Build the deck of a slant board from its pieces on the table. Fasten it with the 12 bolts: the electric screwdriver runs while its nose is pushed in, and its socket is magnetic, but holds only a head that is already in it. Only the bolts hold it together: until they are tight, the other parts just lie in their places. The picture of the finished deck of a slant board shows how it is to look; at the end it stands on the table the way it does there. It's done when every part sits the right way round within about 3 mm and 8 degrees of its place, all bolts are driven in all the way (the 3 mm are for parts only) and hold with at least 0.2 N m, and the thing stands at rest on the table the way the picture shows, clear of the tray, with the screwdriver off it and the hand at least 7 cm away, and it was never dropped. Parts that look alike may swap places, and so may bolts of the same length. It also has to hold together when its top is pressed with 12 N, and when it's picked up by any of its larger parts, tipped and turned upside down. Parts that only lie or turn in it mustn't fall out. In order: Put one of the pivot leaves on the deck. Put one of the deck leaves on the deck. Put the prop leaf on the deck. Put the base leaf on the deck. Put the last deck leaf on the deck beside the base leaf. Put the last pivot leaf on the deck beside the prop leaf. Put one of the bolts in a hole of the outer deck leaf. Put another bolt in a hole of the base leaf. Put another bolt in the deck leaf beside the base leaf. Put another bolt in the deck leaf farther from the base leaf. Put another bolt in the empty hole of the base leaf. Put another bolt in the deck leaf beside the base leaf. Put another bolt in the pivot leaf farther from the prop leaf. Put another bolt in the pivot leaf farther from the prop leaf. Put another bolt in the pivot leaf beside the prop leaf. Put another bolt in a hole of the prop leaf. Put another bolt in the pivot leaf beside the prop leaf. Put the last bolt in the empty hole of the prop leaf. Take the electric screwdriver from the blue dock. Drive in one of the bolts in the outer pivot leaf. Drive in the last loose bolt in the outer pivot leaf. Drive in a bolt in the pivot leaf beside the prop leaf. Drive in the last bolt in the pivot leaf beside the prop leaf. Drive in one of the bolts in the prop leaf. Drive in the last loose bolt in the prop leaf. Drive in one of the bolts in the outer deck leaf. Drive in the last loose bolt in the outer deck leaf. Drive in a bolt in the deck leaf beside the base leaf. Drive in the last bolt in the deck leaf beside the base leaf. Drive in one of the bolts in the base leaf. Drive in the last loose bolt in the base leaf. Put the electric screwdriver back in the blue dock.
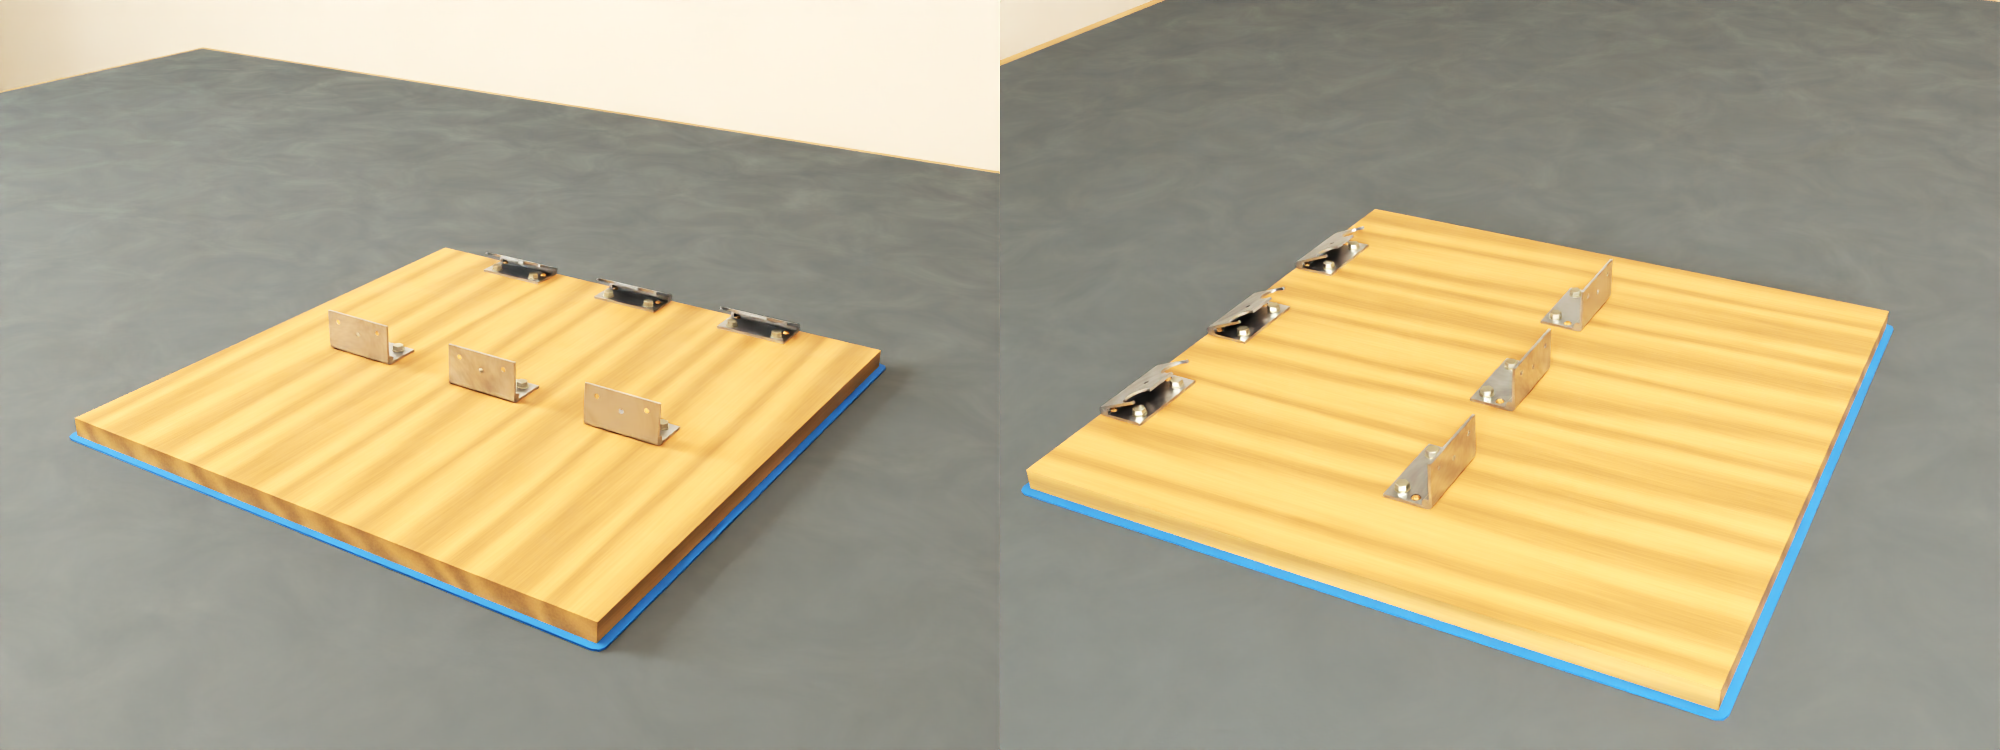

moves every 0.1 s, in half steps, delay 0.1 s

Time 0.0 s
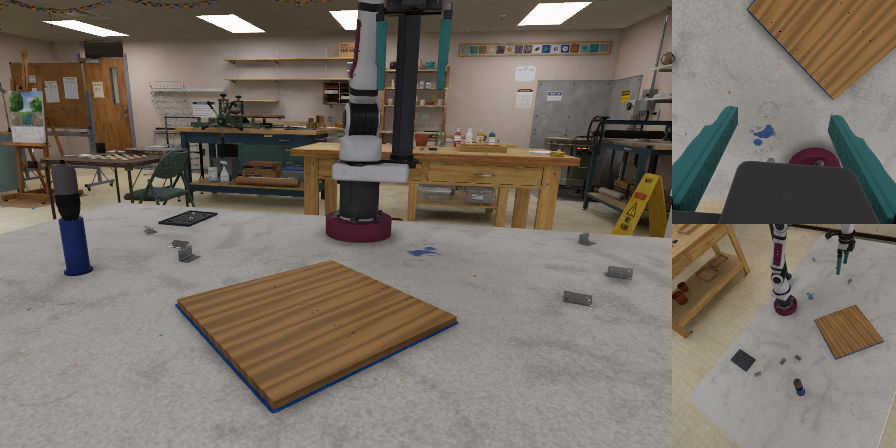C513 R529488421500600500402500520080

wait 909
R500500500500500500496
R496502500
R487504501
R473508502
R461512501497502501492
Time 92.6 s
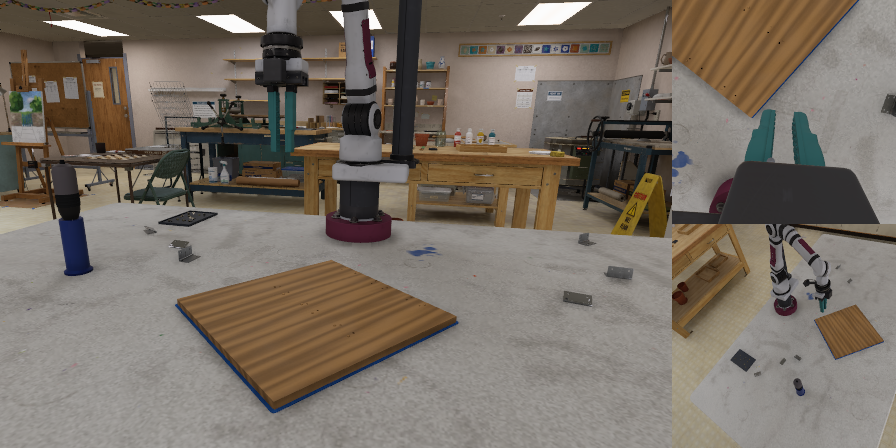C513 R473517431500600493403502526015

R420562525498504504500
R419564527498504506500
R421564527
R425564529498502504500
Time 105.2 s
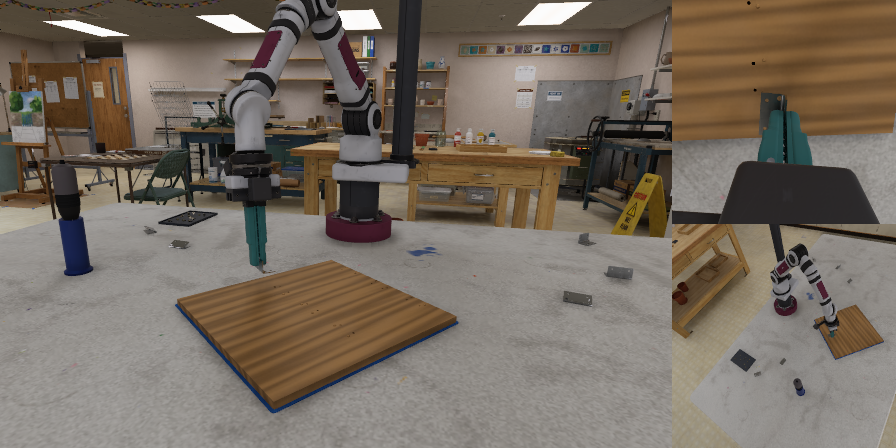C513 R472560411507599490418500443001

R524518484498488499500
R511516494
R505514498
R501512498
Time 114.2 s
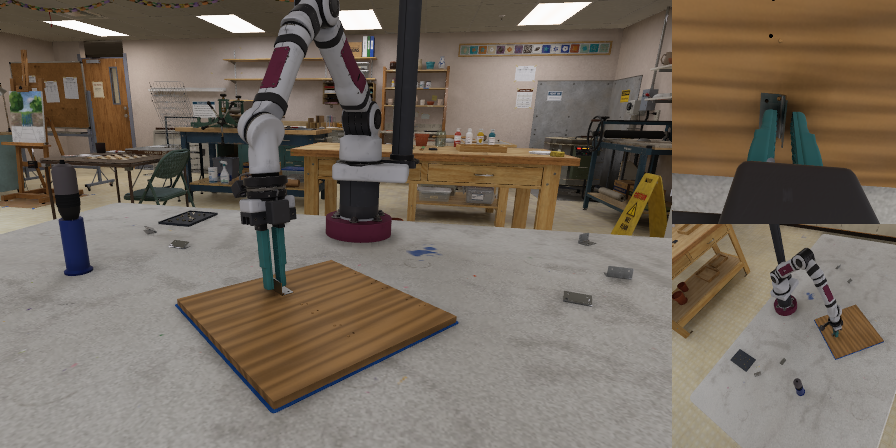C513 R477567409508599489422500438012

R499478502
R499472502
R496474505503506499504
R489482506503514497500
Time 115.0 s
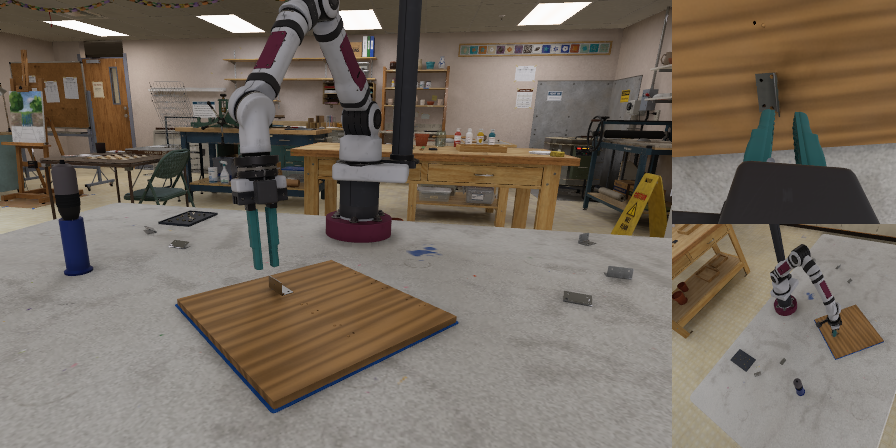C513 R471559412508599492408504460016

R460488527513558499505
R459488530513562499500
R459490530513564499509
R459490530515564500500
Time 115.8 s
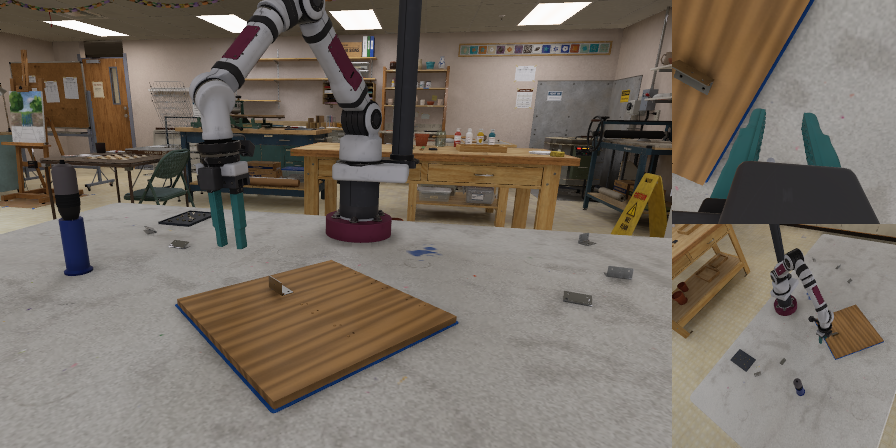C513 R453554425507600506415503553037

R463496532515562506505
R463498532517564507500
R464498533516564509505
R464500533515562511500
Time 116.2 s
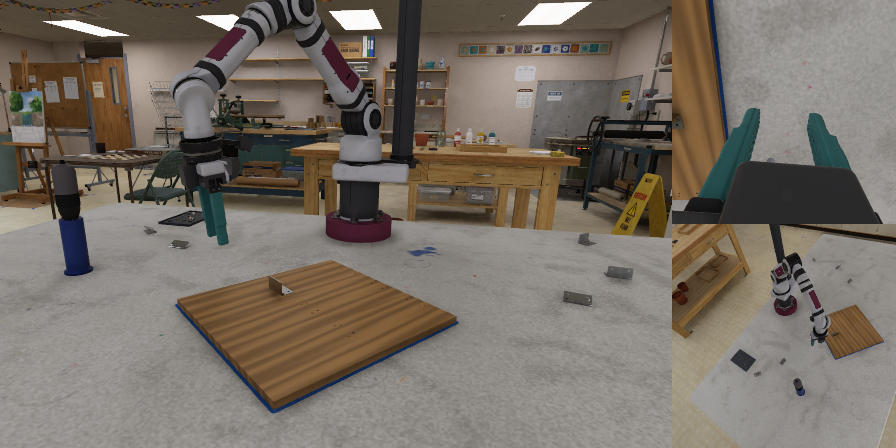C513 R445554433507599514450491586047

R464502533515562511503
R466502533517562511500
R466504533516560513500
R466506533516560513500
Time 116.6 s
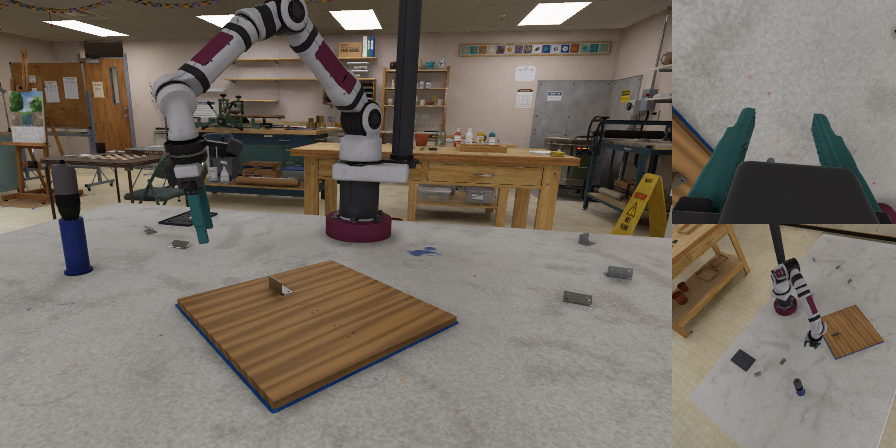C513 R438554440507597522496478597050

R464504533515562515500
R466506533517560516500
R465508535519560517505
R467510536518560519500
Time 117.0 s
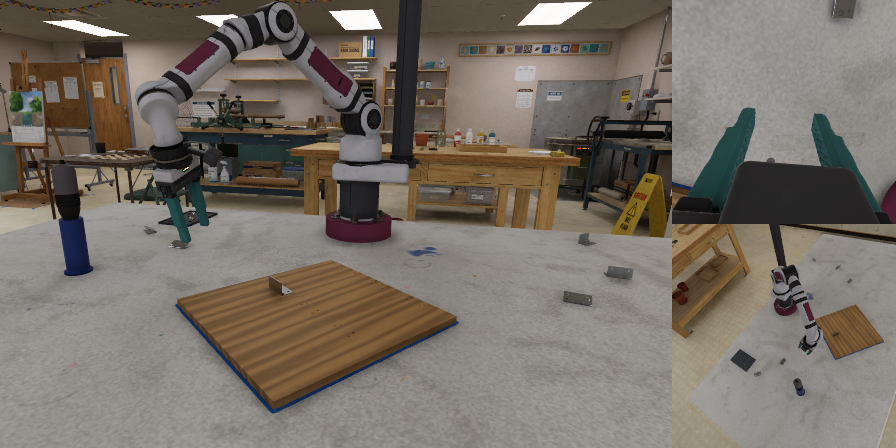C513 R430556448509595531543468584050

R467512536517560520500
R468512534517558522500
R470510535517558522497
R471510538517558522500
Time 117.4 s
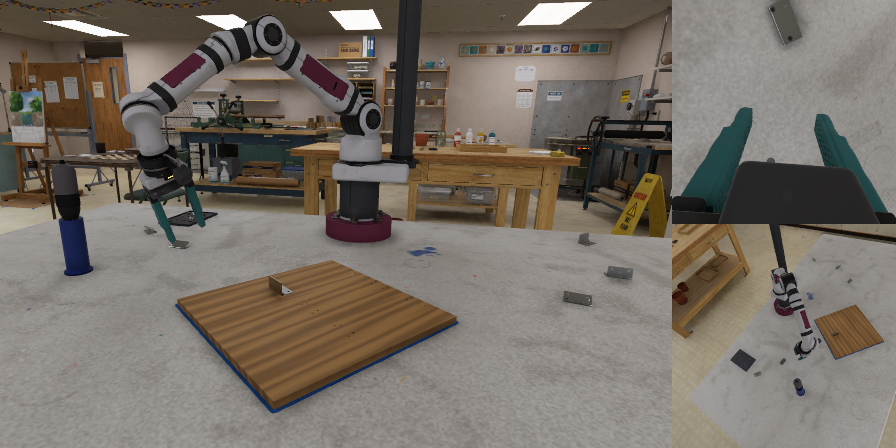C513 R423558456511592539580469551055

R471514538518558523500
R469516537520556526500
R471516538518556525500
R474516537518554525500
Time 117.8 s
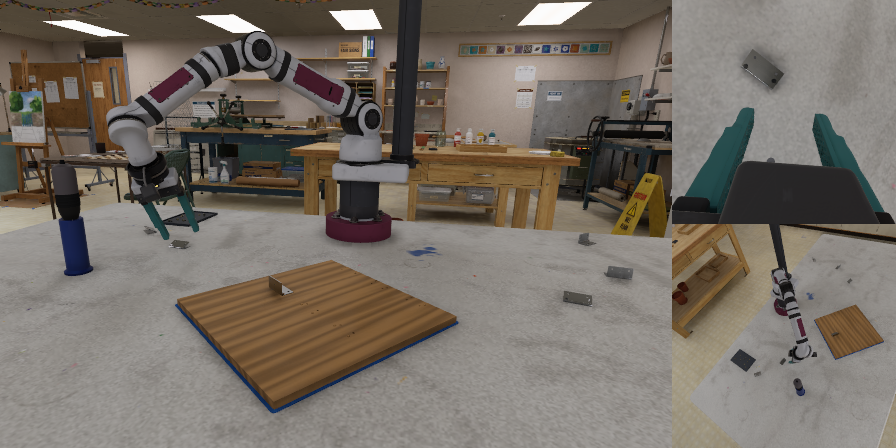C513 R417561464515588546598480507052

R475514533516548524500
R479512530515540521500
R484512523513532516500
R489510517508522512500
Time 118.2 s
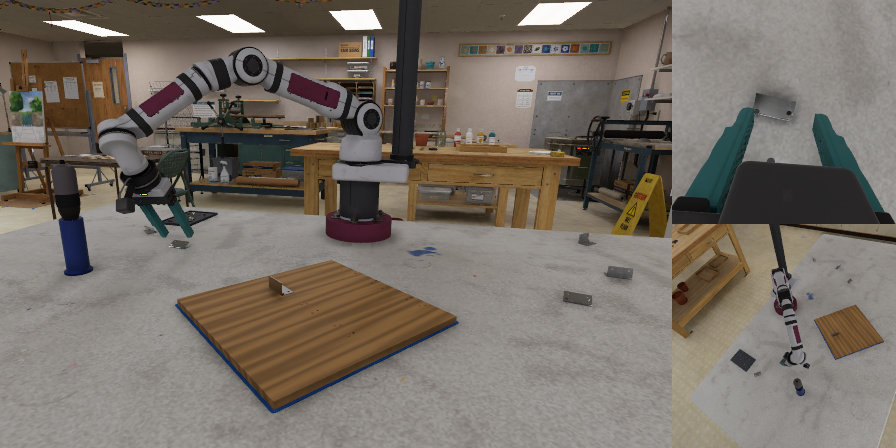C513 R412564471517585551596496474052

R493510512505512509500
R497510507503506503500
R499508502
R500506500
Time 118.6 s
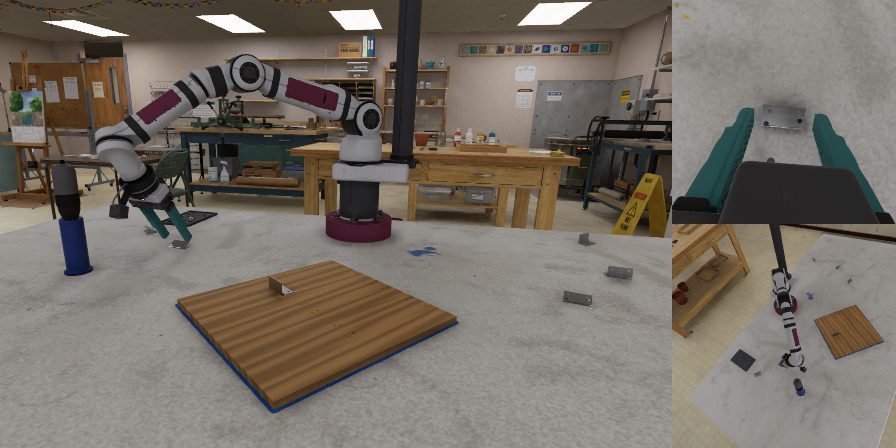C513 R411566473518584552595500467052

R500504500
hold
hold
R500500500
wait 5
R500502500
R501506503
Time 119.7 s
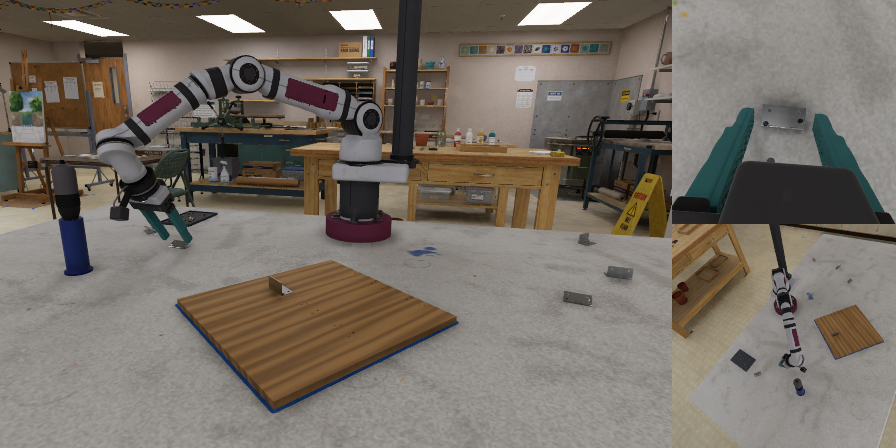C513 R411567473517584552595500468052

R501510503
R503514503
R502516505
R500512504
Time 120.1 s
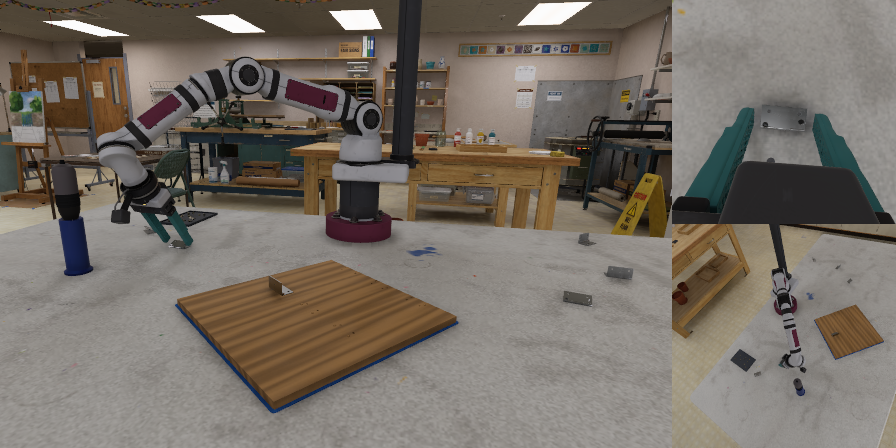C513 R412569474517584552595500468052

R501506503500500500496
R500502500
hold
R500500500499500502496
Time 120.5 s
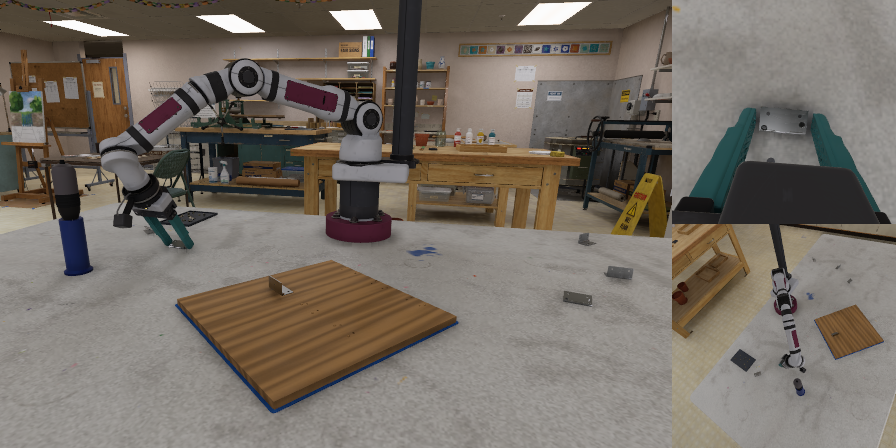C513 R412571474517584552595500468048

hold
R500500500500500500496
hold
R500500500500500500496
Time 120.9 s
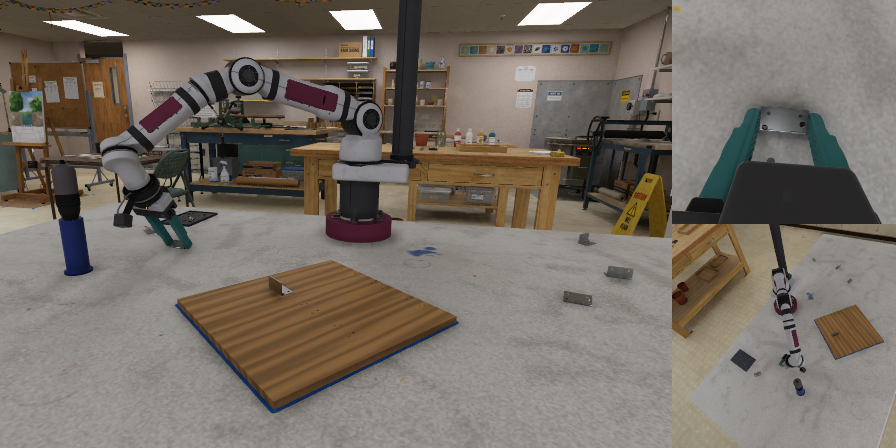C513 R412571474517584551595501468041

hold
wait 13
R500496500
R500488500
R500482500499500497500
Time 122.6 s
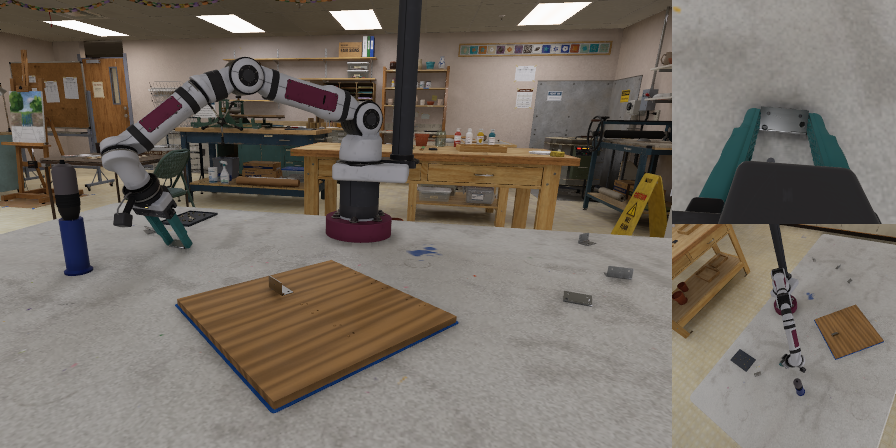C513 R412569474517584551595501468041

R501476498497498497500
R502480496491498492500
R505488493484496487500
R507494490474494480500
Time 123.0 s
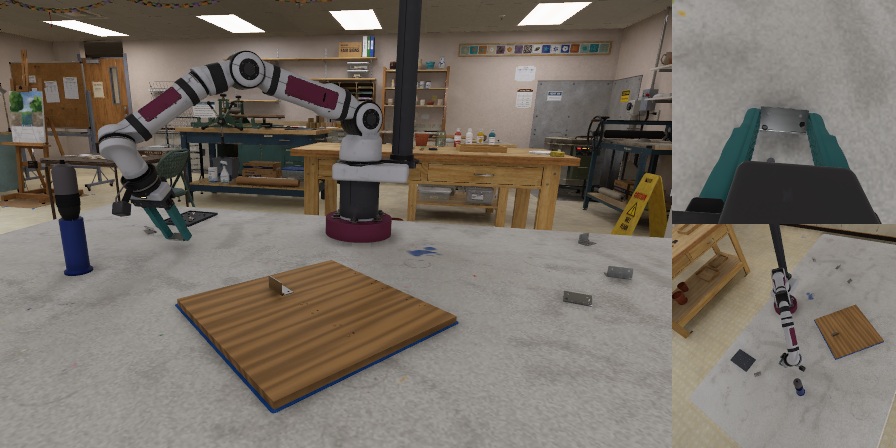C513 R412565473521587546595493470041

R509496489464492476500
R510498487455488472500
R511498485447486471500
R511496483443486476500
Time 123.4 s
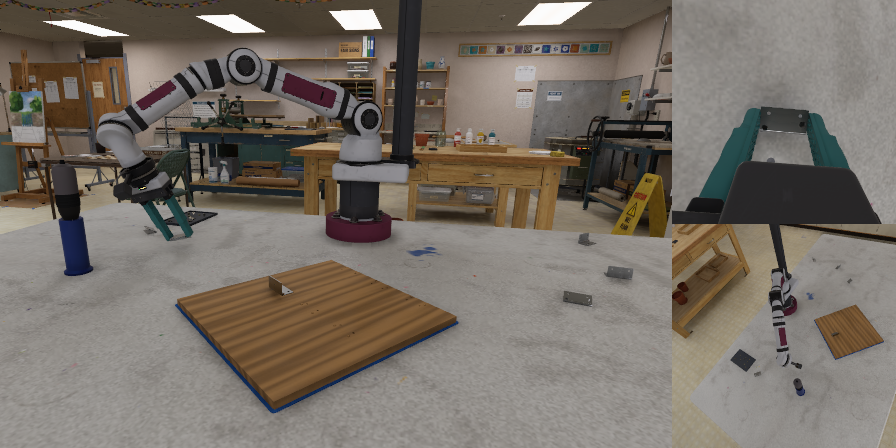C513 R414565470536591519593467485041

R511496483440486479500
R513498484436486482500
R513498484436488486500
R513498484436490492500
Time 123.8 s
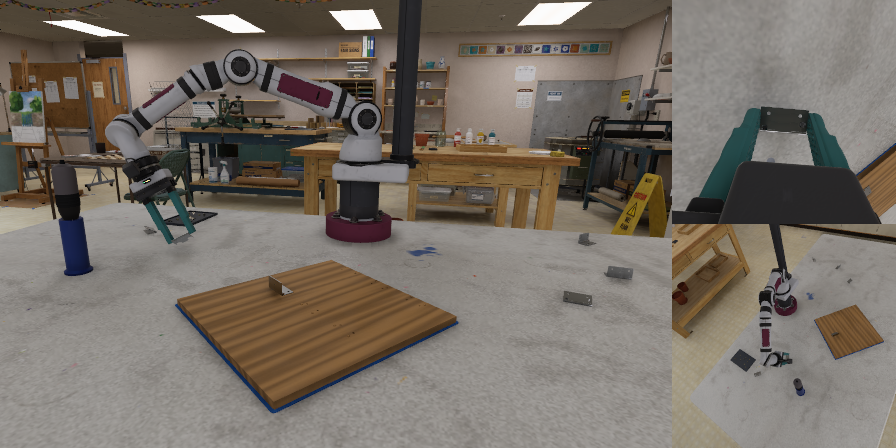C513 R417564466547586481588455514041

R513498484434494496500
R513498484433498500500
R513500484433502504500
R513500484436506508500
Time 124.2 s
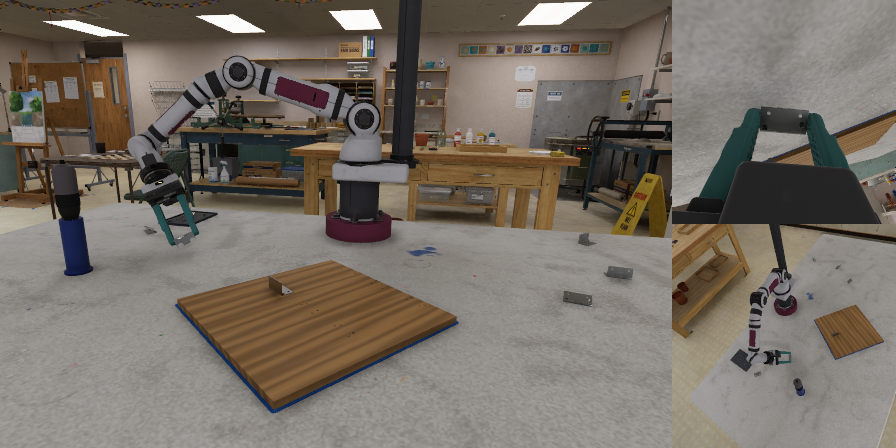C513 R420564462547567443588469536041

R511500485441510512500
R510502487449512513500
R509502489458514512500
R508506492469512511500
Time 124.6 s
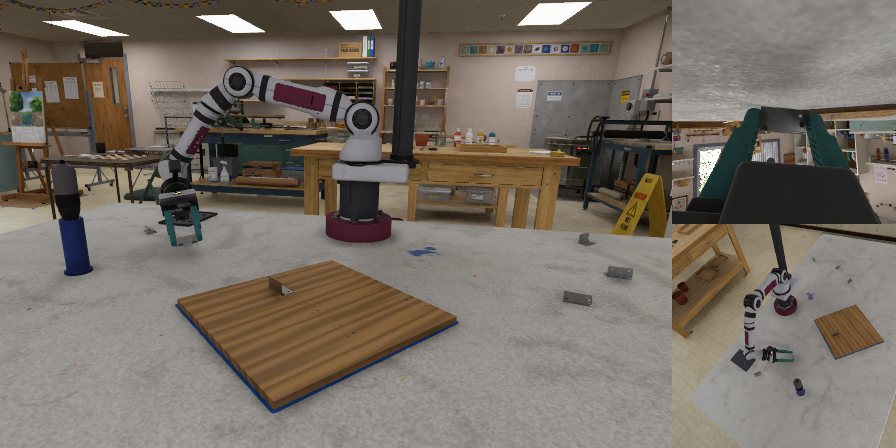C513 R422564459535543417593493536041

R507512494482510507500
R504516495490506504500
R501518498
R500516500
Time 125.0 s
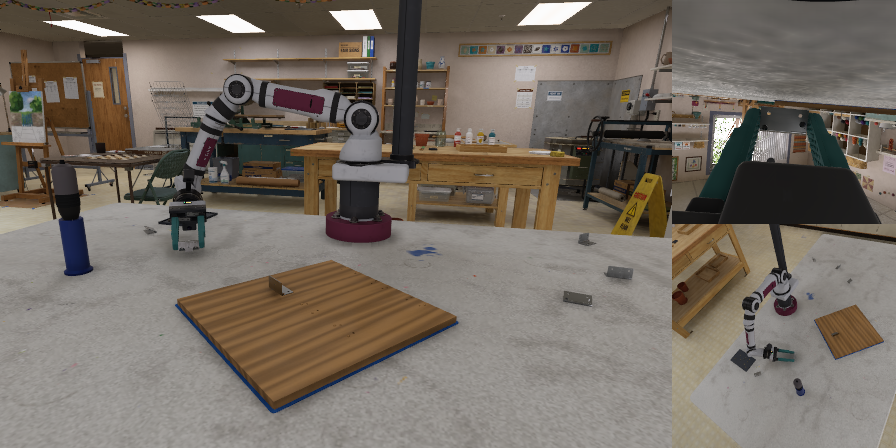C513 R423567458530536412595500532041

R500514500
R500508500
R500504500
hold
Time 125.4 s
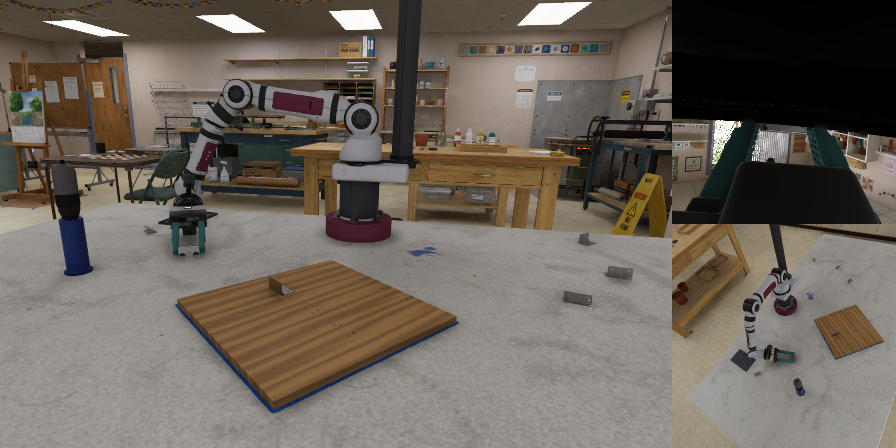C513 R423569458530536412595500532041

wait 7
R500500500500500500515
R500500500500500500511
hold
hold
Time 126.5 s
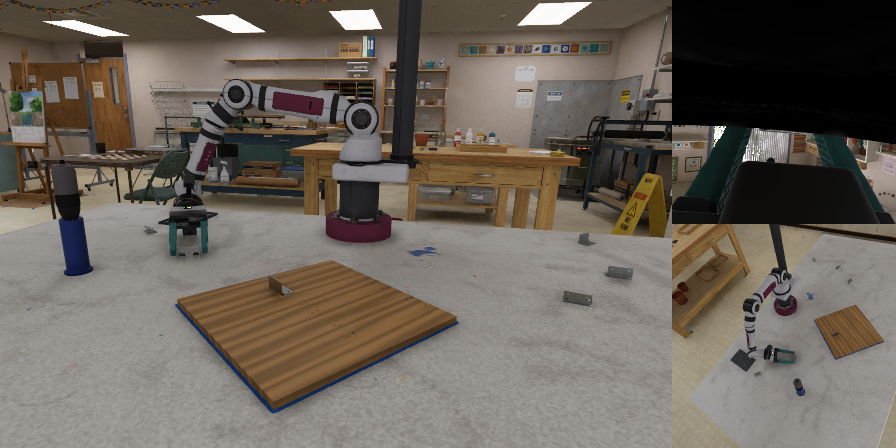C513 R423569458530536412595500532055

hold
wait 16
R500498500
R500494500
R500494500
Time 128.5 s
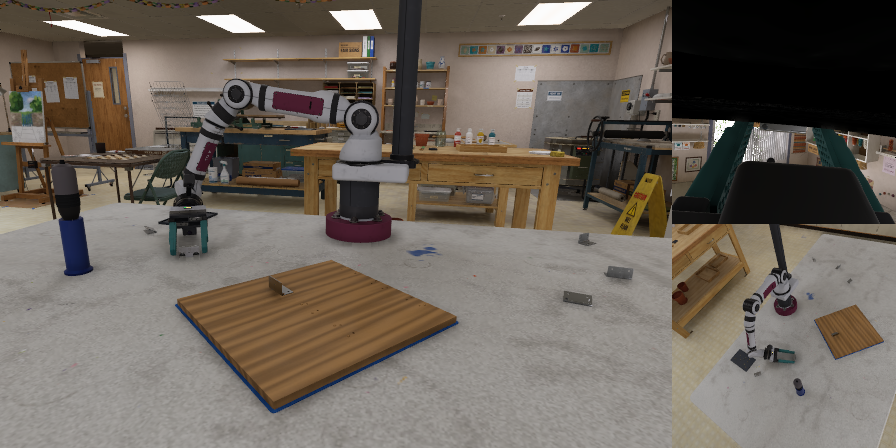C513 R423569458530536412595500532052

R500494500504496500500
R500494500512492498500
R501496498519486497500
R503498499529482497500
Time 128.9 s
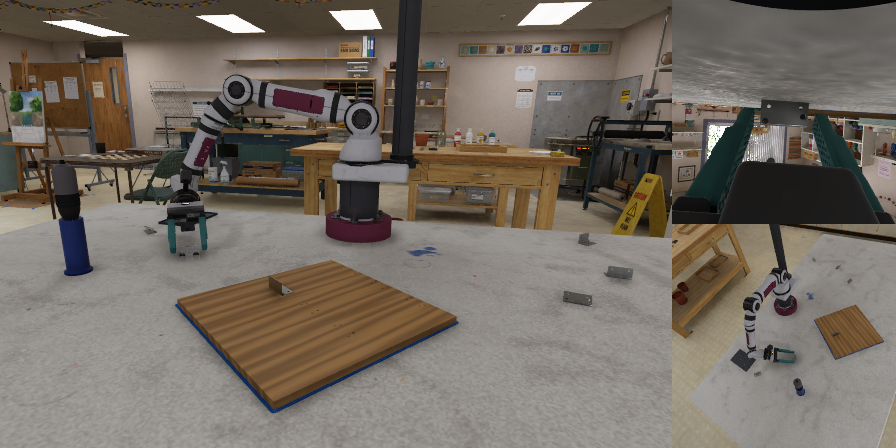C513 R423568458534541415593497536052

R503498499538478497500
R503498499549478497500
R501498498557478498500
R501500498561480504500
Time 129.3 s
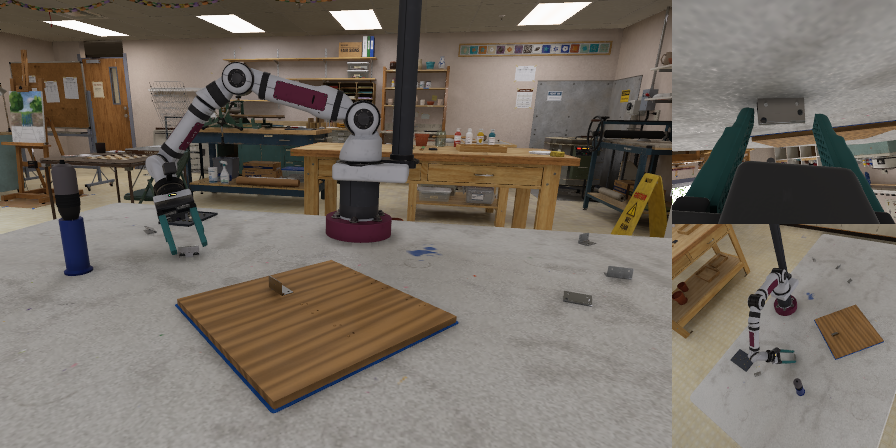C513 R423567458548567444585478547052

R500500500563484509500
R500500500564488512500
R500500500563492516500
R500500500560494523500
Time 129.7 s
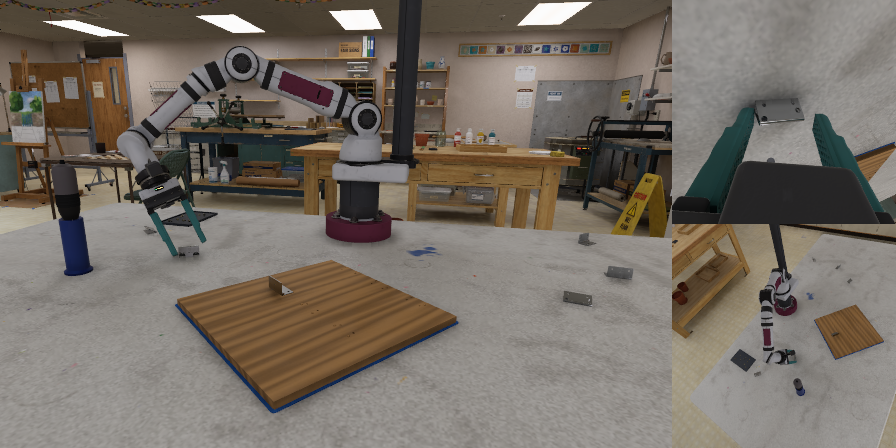C513 R424567458545588487584463541052

R500500500560494528500
R501502498558494533500
R499502497553494538500
R498502499547494542500
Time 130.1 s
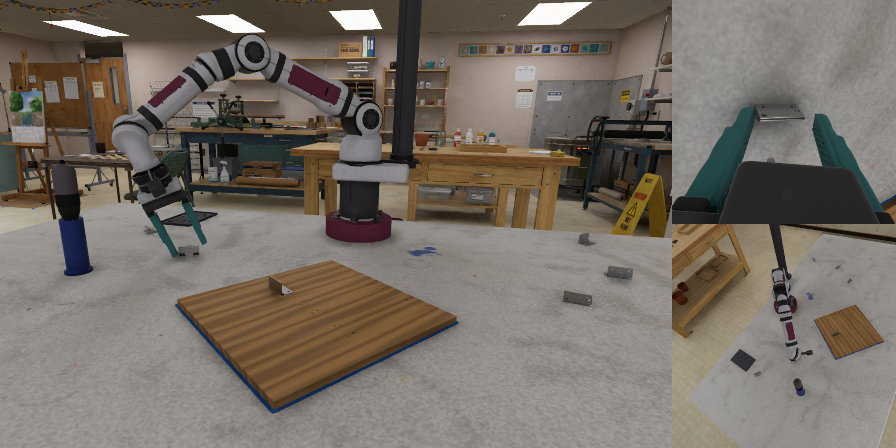C513 R423568458526594524590467530052

R499502497544492545500
R501502498537492542500
R501504498529492538500
R500504500519492532500
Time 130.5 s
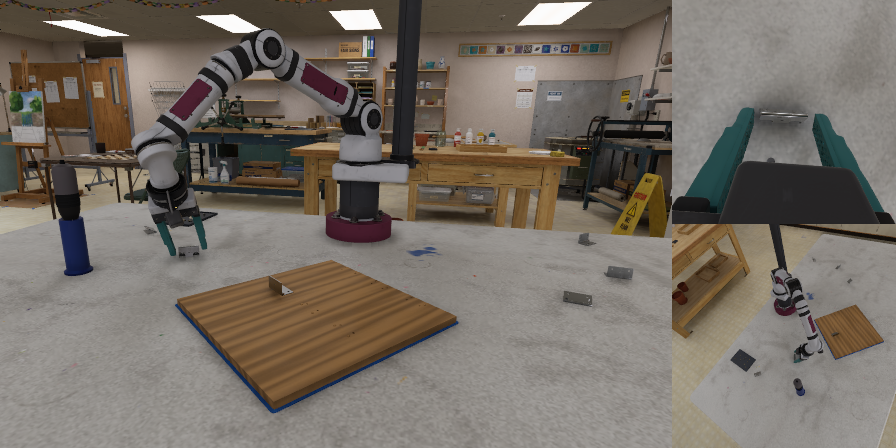C513 R423568458492584554595491529052

R500504500512492523500
R501504498507494514500
R500506500504498506500
R500508500
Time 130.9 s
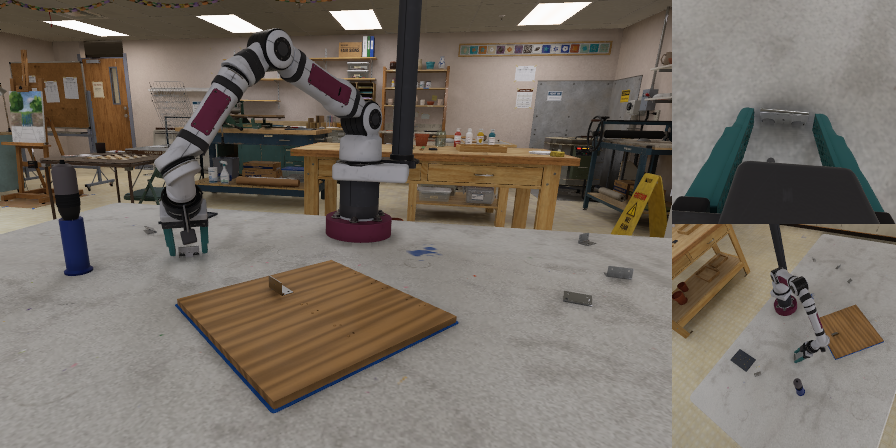C513 R423569457480578559595500533052

R500506500500500500496
hold
hold
R500500500500500500496
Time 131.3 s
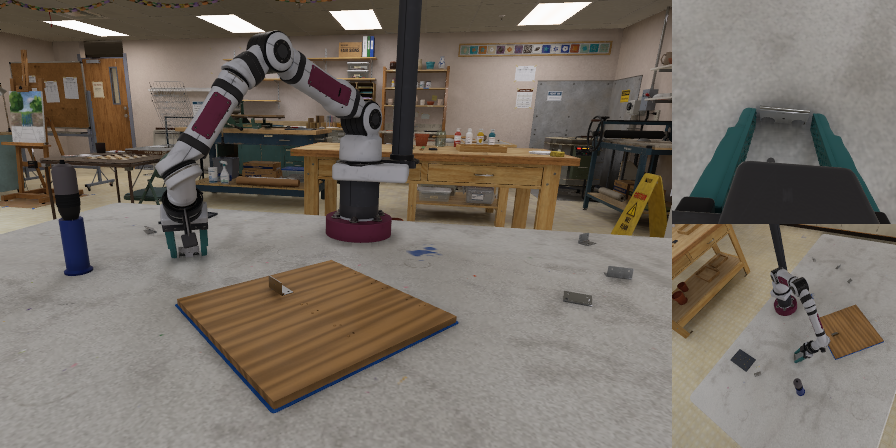C513 R423570458479578559595500533048

hold
R500500500500500500496
hold
R500500500500500500496
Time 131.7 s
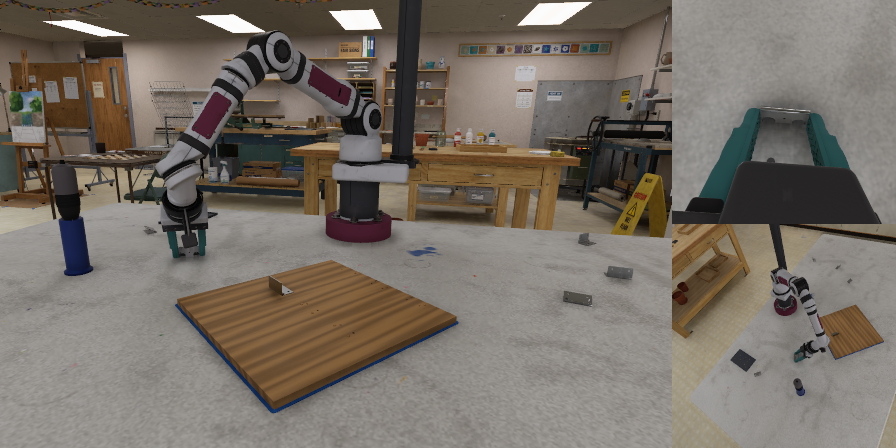C513 R423570458479578559595500533041

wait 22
R500498500
R500490500
R500482500
R503476499503496499500
R508478497505492498500
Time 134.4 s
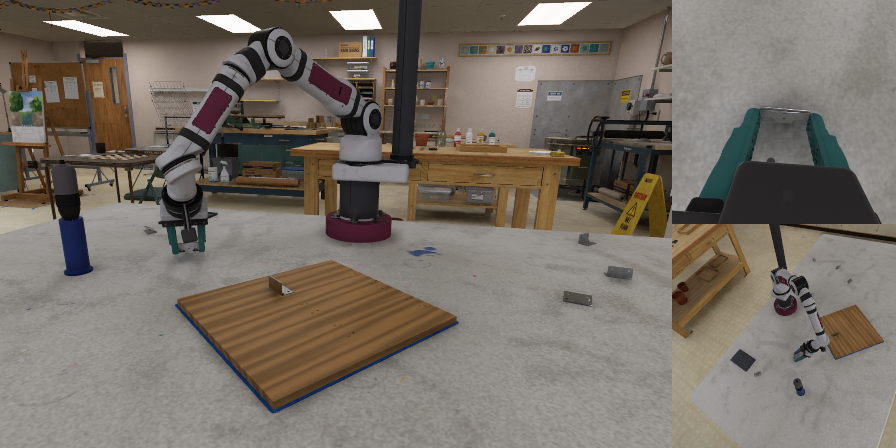C513 R423567457479578559594500533041

R515482491507484494500
R521486487510474491500
R529488484514464487500
R537488479520456484500
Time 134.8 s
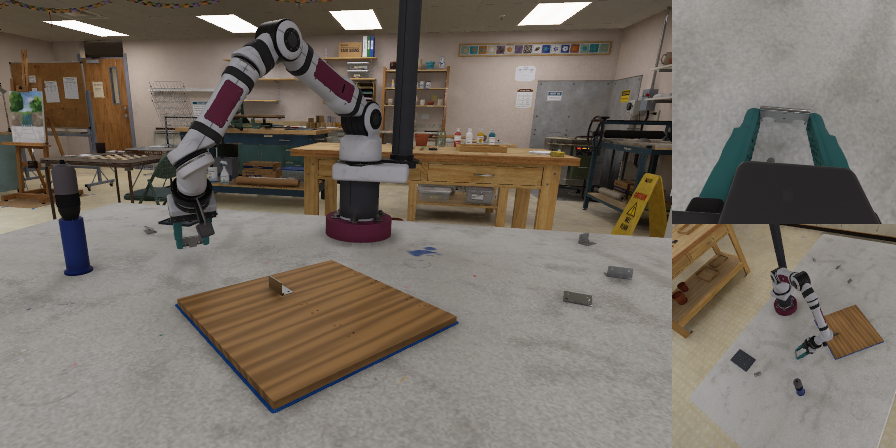C513 R428563455472575560585491551041

R542486479522450483500
R546484478525446482500
R546484478528446481500
R545486480528446481500
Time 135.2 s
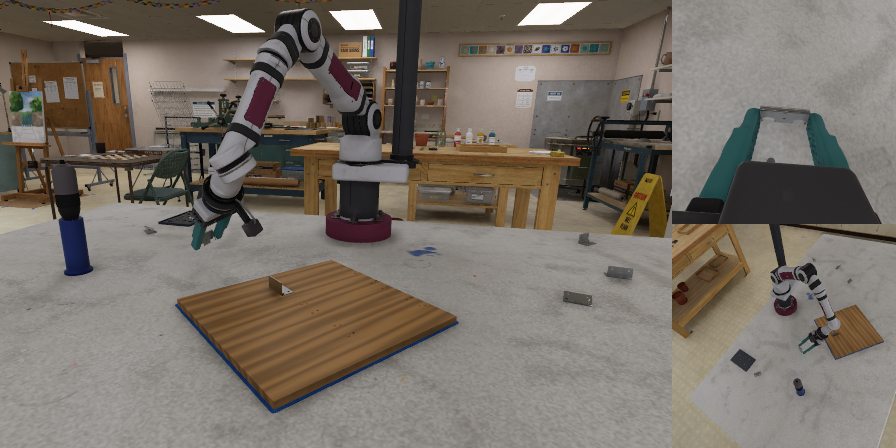C513 R436560450458569559560473575041

R545488482529446482500
R546490483530448485500
R546490483532448485500
R546490485532448485500
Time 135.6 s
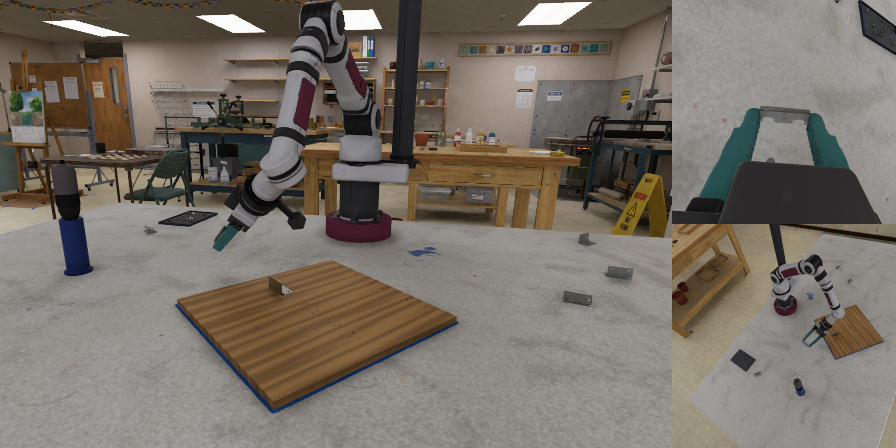C513 R447557445441562552517446583041

R543492486534448486500
R542492488536448487500
R542492488535448489500
R541494489535450489500
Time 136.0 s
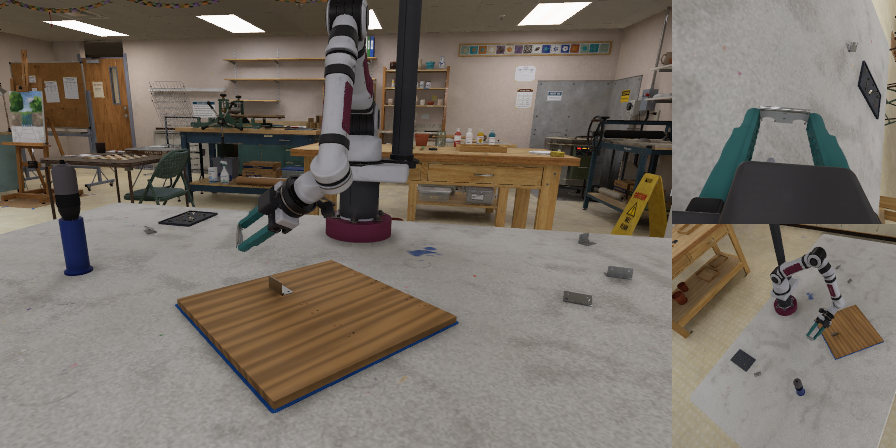C513 R457555442427556540480426565041

R541496489539450490500
R541496489540450493500
R541498491539450495500
R539500490539450495500
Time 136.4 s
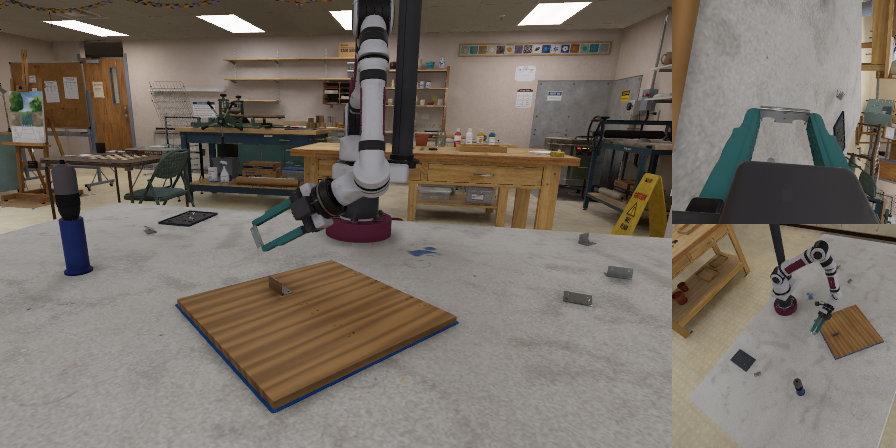C513 R466554440417550525457414528041

R537500490539450495500
R538500492540450497500
R538500492541452500500
R538502492540452502500
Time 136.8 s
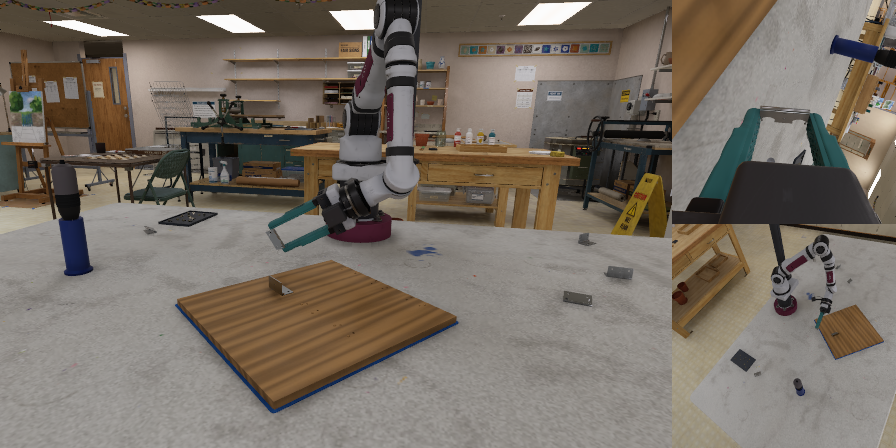C513 R475554438412546507453413482041

R538502492542452505500
R537502494542452505500
R537504494541452506500
R538506492542452509500
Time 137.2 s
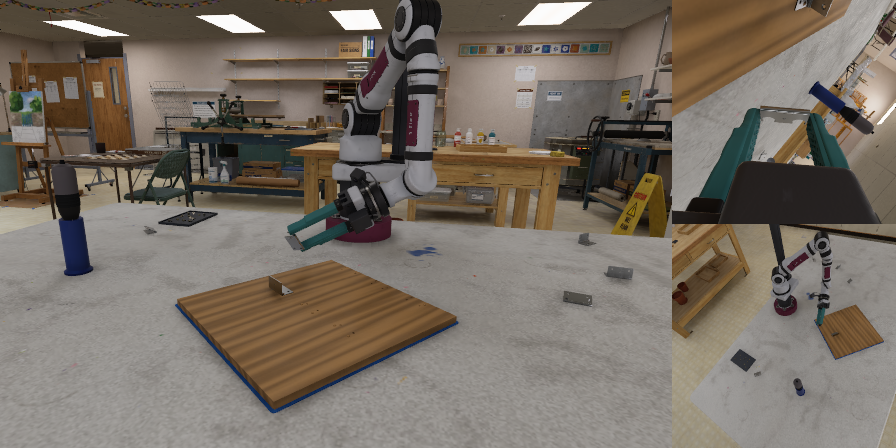C513 R482555436411544490468422446041

R538508492542454509500
R537508494541454511500
R537508494542452514500
R537508494542452514500
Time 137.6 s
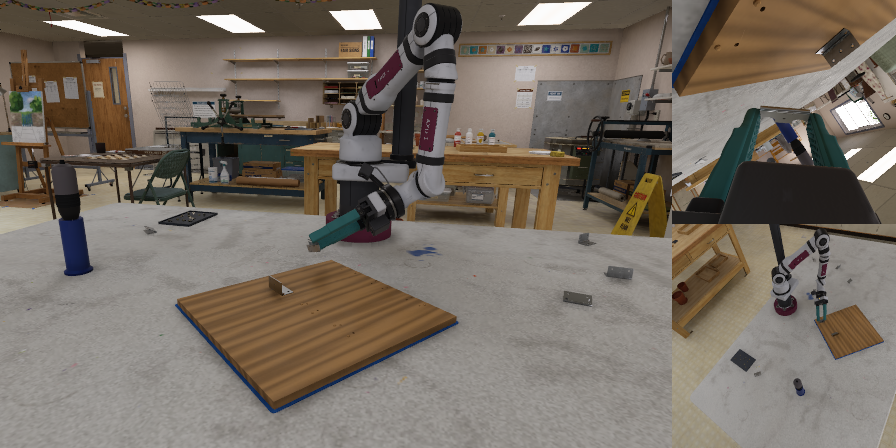C513 R492557435415543469504447415041

R539510495539454515500
R539512495539454516500
R536514496539454516500
R536514496534458517500
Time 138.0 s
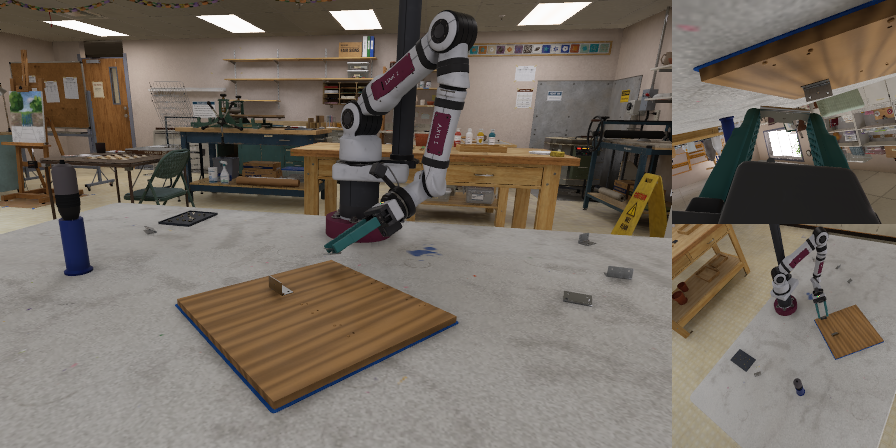C513 R500559434423544454540477411041

R531512498529466514500
R524510499523472512500
R517512501516480509500
R511514500510488507500
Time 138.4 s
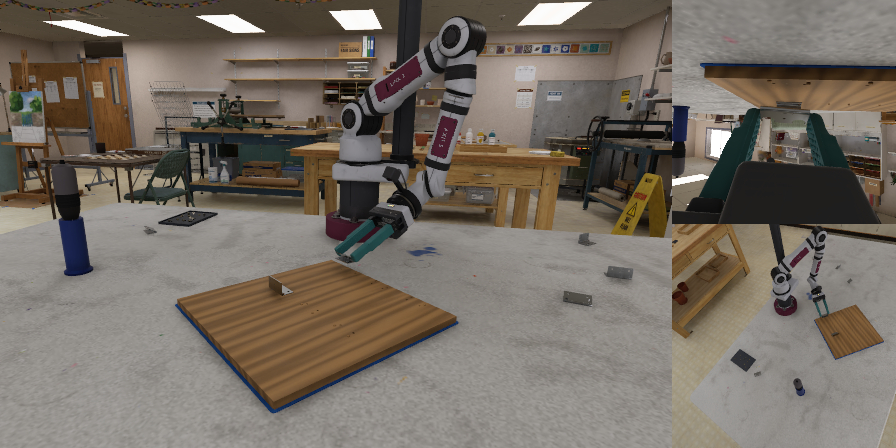C513 R506562433430546446560497420041

R504514500506494502500
R503512499
R500510500
R500508500
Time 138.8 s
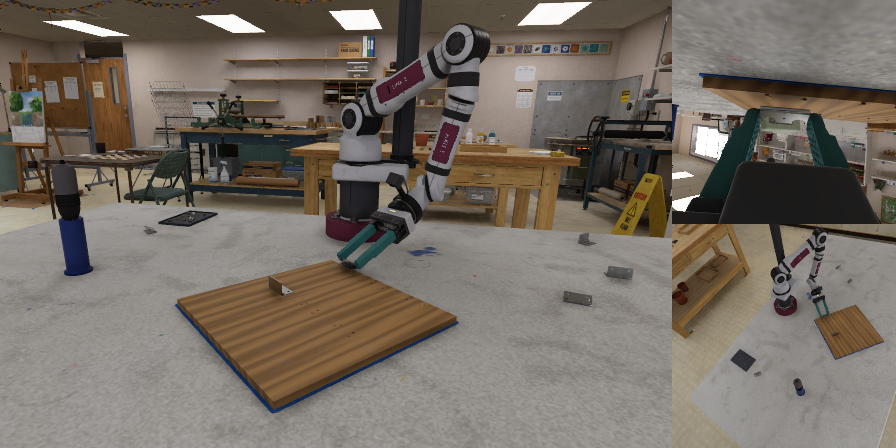C513 R507565433431546445562500422041

hold
hold
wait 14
R500502500
R500504500
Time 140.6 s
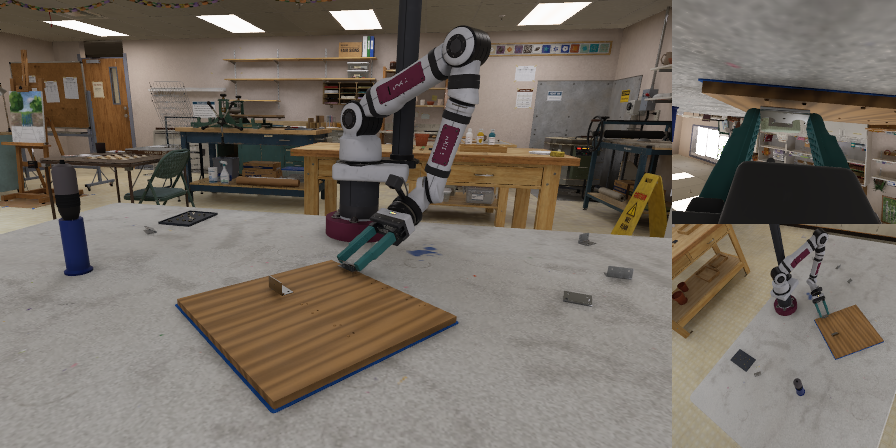C513 R507565433431547445562500422041

R500504500
R500504500
R500504500
R500504500
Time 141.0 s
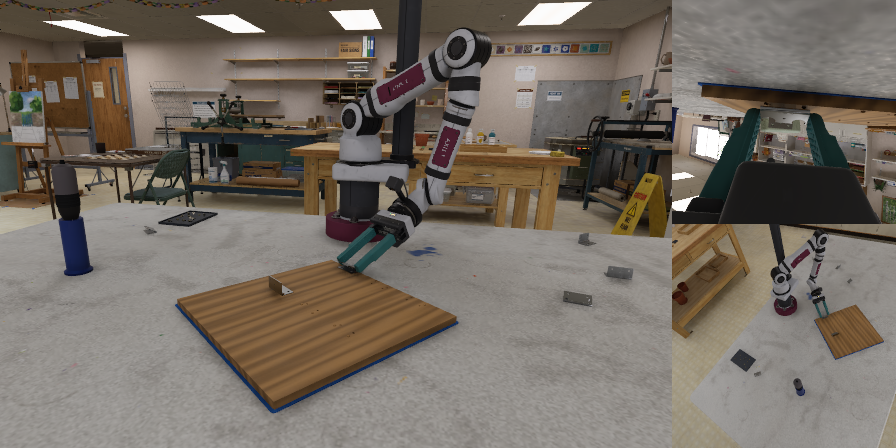C513 R507566433431547445562500422041

R500504500
R500504500
R500504500
hold
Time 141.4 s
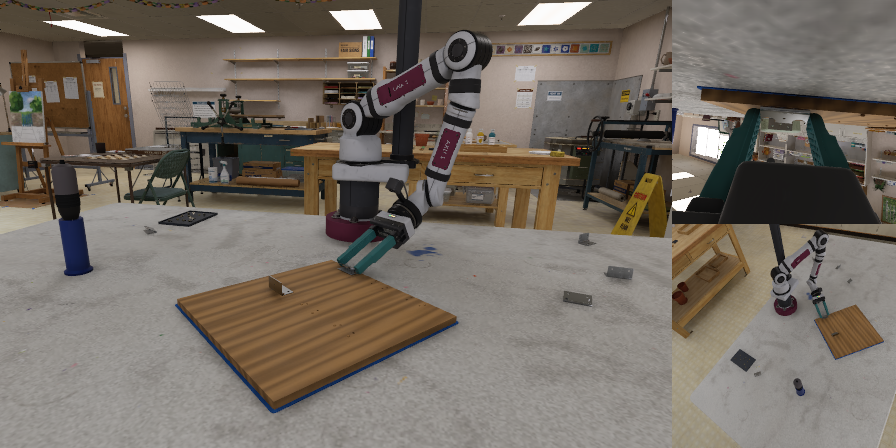C513 R507567433431546445562500422041

hold
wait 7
R500504500501500498514
R500504500501500498511
hold
